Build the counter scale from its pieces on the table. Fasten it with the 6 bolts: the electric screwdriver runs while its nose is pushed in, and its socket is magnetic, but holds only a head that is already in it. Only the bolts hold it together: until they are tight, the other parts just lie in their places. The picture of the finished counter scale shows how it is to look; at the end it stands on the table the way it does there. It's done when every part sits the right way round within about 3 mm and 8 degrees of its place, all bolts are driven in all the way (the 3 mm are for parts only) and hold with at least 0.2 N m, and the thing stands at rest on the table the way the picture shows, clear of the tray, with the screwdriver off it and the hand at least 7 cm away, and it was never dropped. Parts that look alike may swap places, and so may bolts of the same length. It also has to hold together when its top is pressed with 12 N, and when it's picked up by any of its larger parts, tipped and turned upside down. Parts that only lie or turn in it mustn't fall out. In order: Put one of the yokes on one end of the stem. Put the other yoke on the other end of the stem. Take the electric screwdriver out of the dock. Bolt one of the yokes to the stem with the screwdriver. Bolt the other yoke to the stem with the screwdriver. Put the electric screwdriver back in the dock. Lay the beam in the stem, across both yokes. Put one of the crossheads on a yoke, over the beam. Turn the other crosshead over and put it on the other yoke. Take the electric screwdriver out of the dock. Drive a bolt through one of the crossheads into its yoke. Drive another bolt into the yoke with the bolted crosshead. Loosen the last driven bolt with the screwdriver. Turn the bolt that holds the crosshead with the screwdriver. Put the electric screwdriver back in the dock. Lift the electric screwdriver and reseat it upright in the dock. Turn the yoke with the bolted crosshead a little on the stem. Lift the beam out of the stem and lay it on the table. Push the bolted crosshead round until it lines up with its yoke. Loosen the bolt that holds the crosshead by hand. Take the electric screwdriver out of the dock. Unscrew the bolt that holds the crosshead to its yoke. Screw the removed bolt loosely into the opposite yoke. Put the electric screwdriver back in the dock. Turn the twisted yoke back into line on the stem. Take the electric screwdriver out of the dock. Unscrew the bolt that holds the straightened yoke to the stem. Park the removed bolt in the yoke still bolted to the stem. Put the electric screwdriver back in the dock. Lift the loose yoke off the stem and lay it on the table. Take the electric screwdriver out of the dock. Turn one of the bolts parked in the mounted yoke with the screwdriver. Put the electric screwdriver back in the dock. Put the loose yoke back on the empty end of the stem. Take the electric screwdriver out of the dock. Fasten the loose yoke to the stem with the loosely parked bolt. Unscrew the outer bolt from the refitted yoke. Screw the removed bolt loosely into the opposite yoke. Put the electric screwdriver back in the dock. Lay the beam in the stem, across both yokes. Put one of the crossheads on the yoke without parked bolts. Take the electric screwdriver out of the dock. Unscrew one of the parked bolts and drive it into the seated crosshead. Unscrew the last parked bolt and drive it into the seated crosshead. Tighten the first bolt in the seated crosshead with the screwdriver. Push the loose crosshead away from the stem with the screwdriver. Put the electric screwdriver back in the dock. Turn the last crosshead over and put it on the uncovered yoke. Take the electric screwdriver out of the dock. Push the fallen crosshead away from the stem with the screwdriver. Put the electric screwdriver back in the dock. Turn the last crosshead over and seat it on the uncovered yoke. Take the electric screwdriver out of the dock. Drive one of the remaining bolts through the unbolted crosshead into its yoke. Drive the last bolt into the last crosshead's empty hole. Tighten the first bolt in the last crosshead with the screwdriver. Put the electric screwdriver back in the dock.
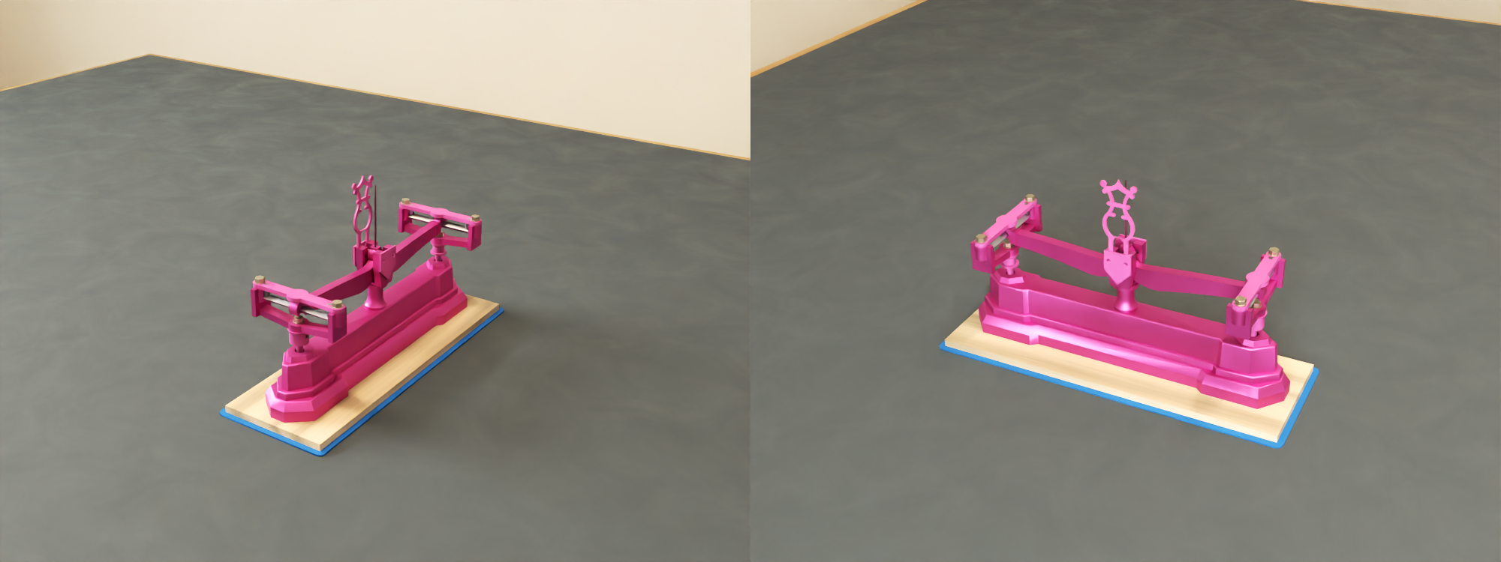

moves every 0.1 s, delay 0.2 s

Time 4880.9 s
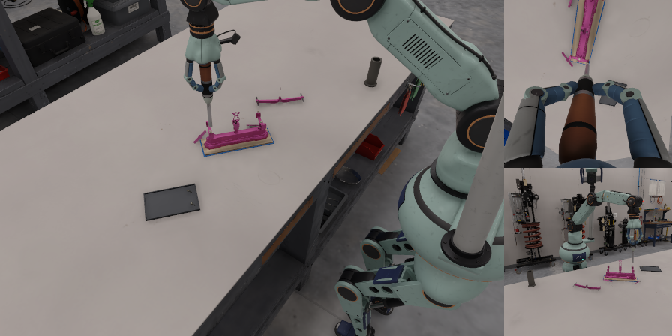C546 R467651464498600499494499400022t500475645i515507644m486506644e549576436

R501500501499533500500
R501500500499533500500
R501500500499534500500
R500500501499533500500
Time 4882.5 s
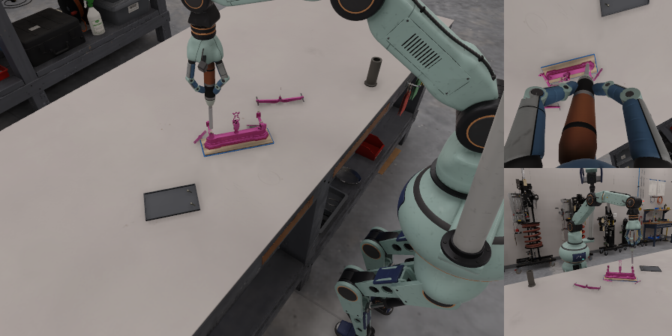C546 R467653466497600499418498557022t500475645i515507644m486506644e550576436

R501500500499533499500
R501500500499533500500
R501500500499533500500
R501500499499533500500
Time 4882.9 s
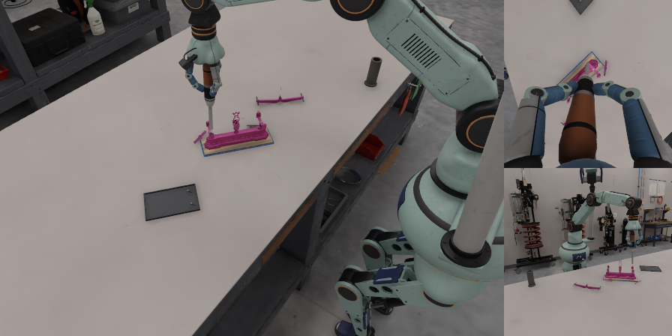C546 R468653466498600499456500590022t500475645i515507644m486506644e550576436

R501500499499533499500
R502499499499533499500
R501500499499533500500
R501500499499534500500
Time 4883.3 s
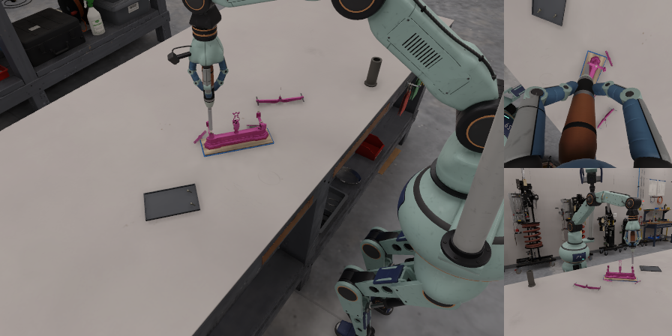C546 R468653466498600499499501600022t500475645i515507644m486506644e550576436

R501500499499533499500
R501500499499533499500
R501500499499533500500
R501500499499533500500
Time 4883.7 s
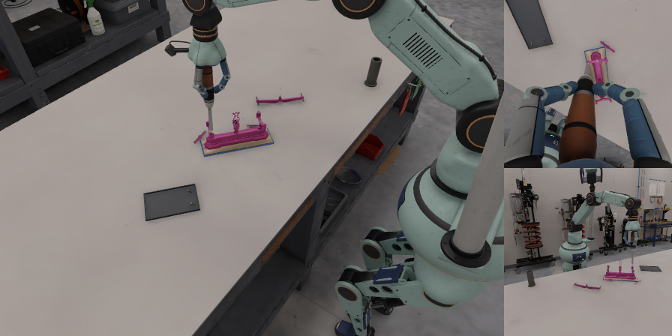C546 R469654465498600498554502584022t500475645i515507644m486506644e550575436

R500500499499534499500
R500500499499534499500
R500500499499531500500
R500500499499527500500
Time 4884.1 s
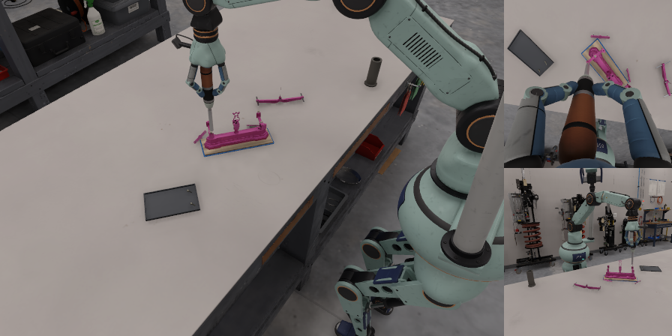C546 R469654465498600498585503552022t500475645i515507644m486506644e550575436

R500500499500521500500
R500500499500514500500
R500499499500508500500
R500499500
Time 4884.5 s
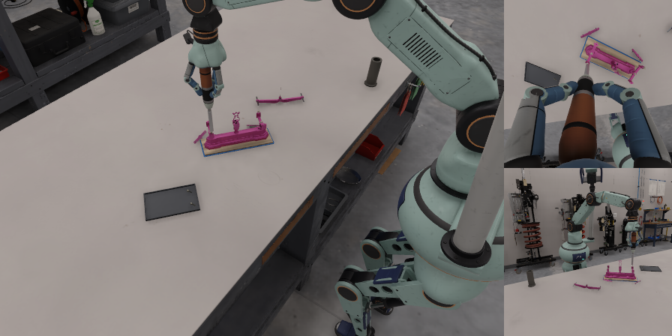C546 R469655464498600498599502511022t500475645i515507644m486506644e550575436

R500499500500501500500
hold
hold
hold
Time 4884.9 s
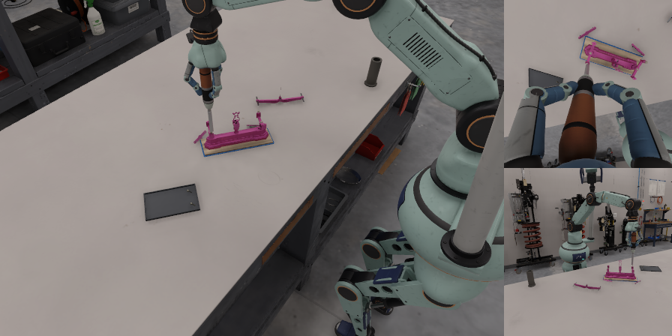C546 R469655464498600498600502506022t500475645i515507644m486506644e550575436

hold
hold
hold
hold
hold
hold
hold
hold
hold
hold
hold
hold
hold
hold
hold
hold
Rm523480480
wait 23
R499499501
hold
R499501501
R500502501
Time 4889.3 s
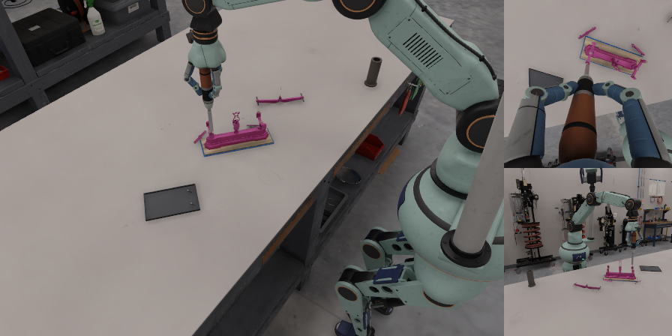C546 R468655464498600498600502506022t500475645i515507644m486506644e550575436

R500503501m523479480
R500503500
R500499500
hold
